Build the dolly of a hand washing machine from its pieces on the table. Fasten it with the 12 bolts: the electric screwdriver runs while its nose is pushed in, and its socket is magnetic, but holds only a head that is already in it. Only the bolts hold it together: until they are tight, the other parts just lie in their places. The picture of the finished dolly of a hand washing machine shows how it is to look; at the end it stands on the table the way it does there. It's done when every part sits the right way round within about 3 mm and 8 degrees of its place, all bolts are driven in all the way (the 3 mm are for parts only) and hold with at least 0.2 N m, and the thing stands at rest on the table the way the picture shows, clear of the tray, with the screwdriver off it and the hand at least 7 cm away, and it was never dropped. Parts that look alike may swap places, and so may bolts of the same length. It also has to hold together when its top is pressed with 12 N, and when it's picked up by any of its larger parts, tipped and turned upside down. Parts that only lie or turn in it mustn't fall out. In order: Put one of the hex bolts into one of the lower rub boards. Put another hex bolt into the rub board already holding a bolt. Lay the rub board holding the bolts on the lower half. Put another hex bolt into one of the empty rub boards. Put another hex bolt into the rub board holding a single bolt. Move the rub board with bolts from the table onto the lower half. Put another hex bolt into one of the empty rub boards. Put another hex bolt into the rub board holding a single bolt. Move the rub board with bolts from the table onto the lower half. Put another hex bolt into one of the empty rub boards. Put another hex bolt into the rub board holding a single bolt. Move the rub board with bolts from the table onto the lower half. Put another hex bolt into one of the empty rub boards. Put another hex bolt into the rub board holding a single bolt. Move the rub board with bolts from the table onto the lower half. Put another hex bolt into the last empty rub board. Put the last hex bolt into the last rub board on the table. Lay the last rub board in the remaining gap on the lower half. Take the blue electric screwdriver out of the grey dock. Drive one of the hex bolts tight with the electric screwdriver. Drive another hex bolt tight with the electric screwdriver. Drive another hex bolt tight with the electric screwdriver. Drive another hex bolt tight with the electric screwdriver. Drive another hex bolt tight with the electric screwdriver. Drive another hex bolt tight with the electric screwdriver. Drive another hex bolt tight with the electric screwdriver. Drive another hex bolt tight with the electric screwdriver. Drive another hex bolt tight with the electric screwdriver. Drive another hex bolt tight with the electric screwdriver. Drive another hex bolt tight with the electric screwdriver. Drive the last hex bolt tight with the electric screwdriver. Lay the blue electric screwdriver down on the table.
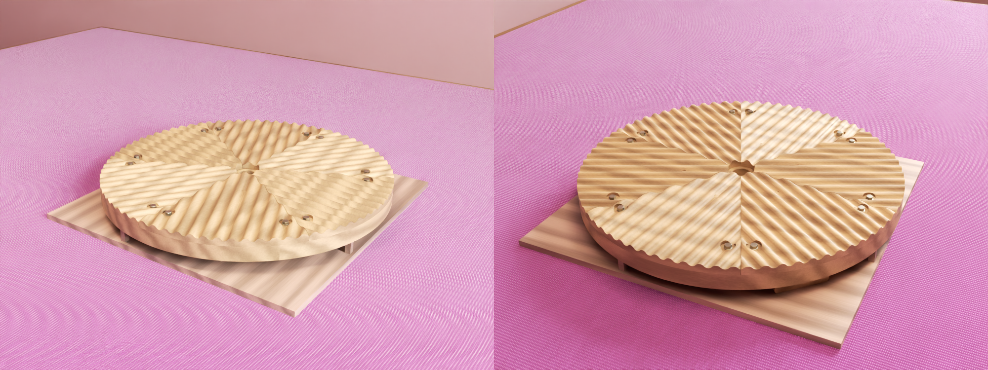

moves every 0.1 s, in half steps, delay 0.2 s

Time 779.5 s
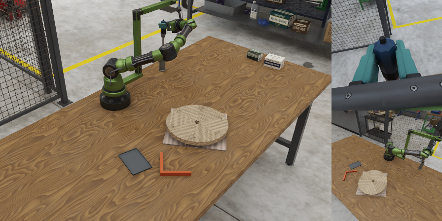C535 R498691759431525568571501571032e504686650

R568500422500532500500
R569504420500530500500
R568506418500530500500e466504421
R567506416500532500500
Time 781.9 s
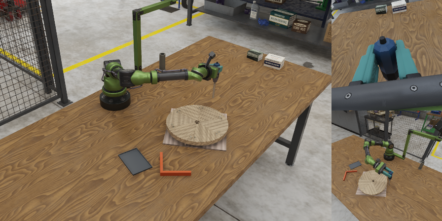C535 R569706642558526578580501440032e459692592

R507538486500508500500
R502536499
R499530503
R499528503
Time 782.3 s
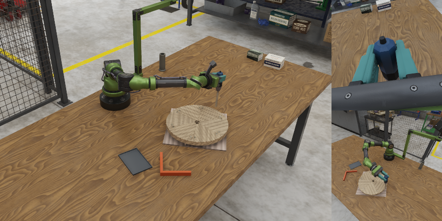C535 R572714637563526573576501435032e458696590

R499522503
R498512501
R500502500
hold
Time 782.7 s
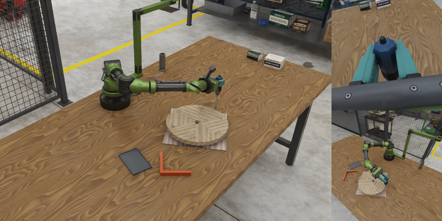C535 R571719637563526573576501435032e458699589

hold
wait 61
R500500500496500502500
R500500500492500506500
R497502499486500513500
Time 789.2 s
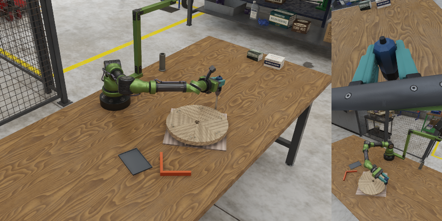C535 R572719637563526573576501435032e458698590

R497502497480500518500e510444522
R497504493472502524500
R497506493467502529500
R496506491464502528500
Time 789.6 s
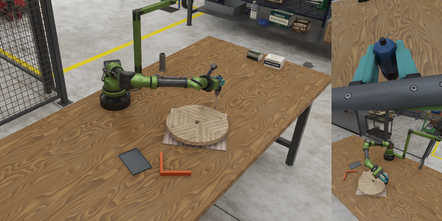C535 R571719638560538571576501435031e460688594

R495504489466500527500
R495504489466500527500
R494502492467500529500
R497502493466502527500
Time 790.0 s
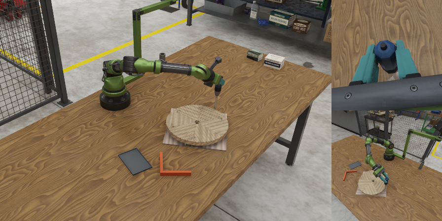C535 R571720637550563559576501435031e466674604

R494504492466500527500e534472550
R494504492468500526500
R495502494470500525500
R495500494470502525500
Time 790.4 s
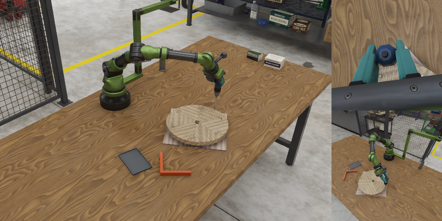C535 R570721636536583543576501435031e473668614

R495500494473500523500
R497502495479500516500
R497502495484500512500
R497500497489500510500
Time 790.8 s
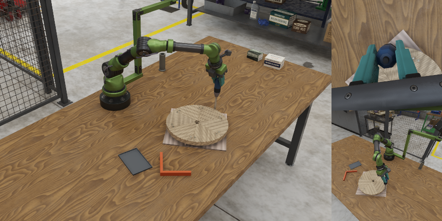C535 R570721635522593528576501435031e480666623

R497498499494500505500
hold
hold
hold
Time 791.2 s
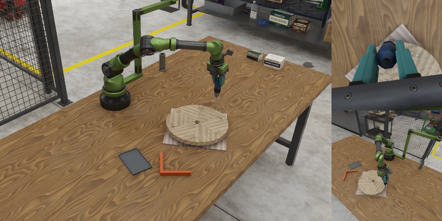C535 R569721635519595523575500434032e481666625

hold
hold
hold
hold
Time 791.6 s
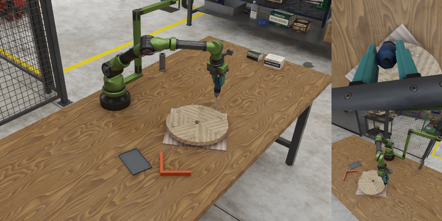C535 R569721635519595523575501434032e481666625

R501496502
R503488503
R504474505
R502464504
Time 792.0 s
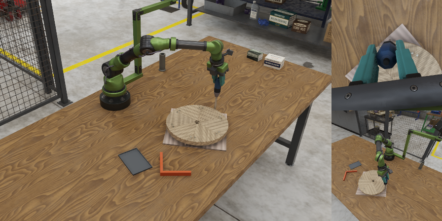C535 R570721636519596522575501434032e482666626

R501462502
R500468500
R500482500
hold
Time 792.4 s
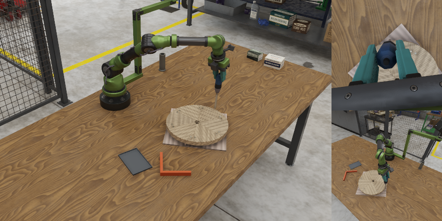C535 R570714636518596522575501434032e483665628

hold
hold
R500498500
hold
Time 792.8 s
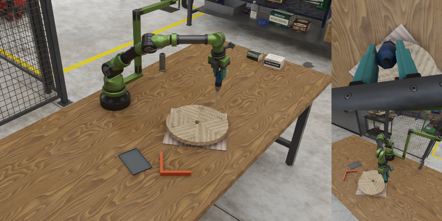C535 R570713636518596522575501434032e483665629

hold
hold
hold
hold
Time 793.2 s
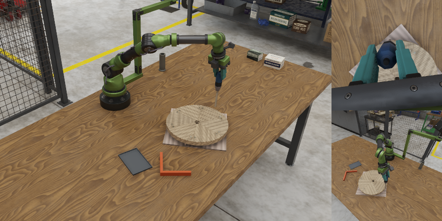C535 R570712636518596522575501434032e483665629

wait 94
R500496500
R498486501500504500500
R496478500500510500500
R486476502498518501500
R475482503499528503500
R468484502498534501500
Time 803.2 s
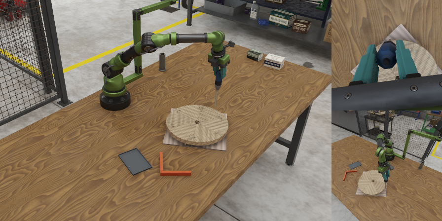C535 R569710636519596521572501431032e481663630

R463488502498536501500
R461490502500538500500e451464507
R463494502500538500500
R464498503500536500500
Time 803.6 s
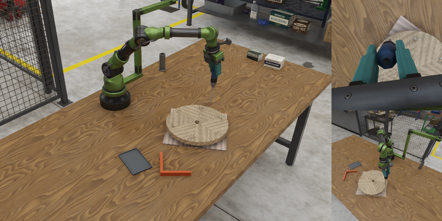C535 R562707637523596514552500415032e470654631

R462502504500538500500
R461506502501538497500
R464508503501536497500
R469510504501532497500
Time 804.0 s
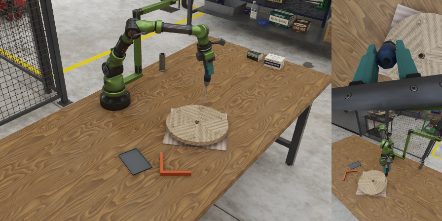C535 R554707638526596507526500403032e460647636

R475510503501526497500
R485510500502520499500
R492510502500512500500
R496508502500506500500
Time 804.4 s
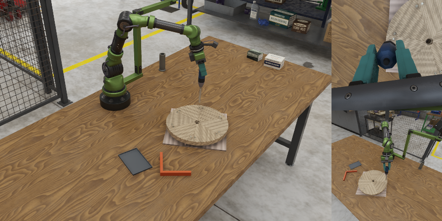C535 R548710638530595502504500400032e455643641

hold
hold
hold
hold
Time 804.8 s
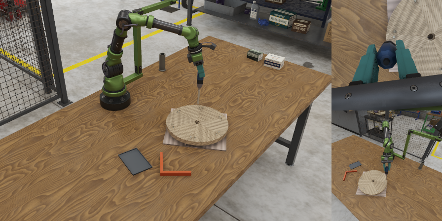C535 R548711638530596501500501400032e454643642

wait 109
R509500491
R522502481
R529504478
R530504479
R520502486
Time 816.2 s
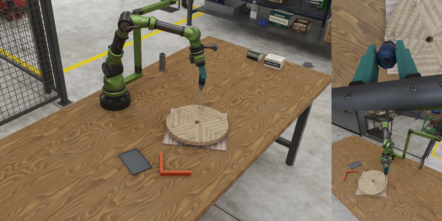C535 R552712635529596501500501400032e458645639

hold
hold
hold
hold
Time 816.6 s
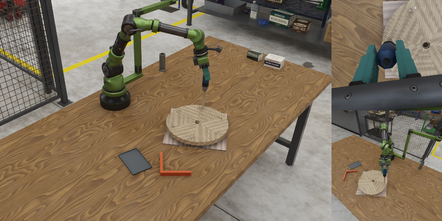C535 R554712633530596501500501400032e460647637

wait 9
R500500500e498502492
R500504500
R499506498
R499504498
R499504498
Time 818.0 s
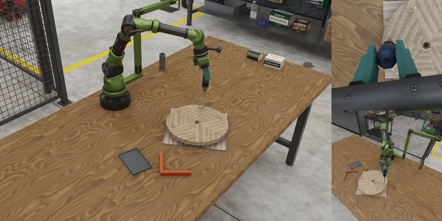C535 R554713633530596501500501400032e460647636

hold
R502502499
R504500498
R504500498
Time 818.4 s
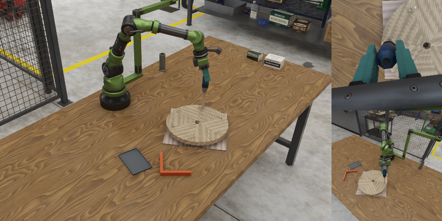C535 R554714633530596501500501400032e461647636

R500500500
R498502501
R498504501
R498506501
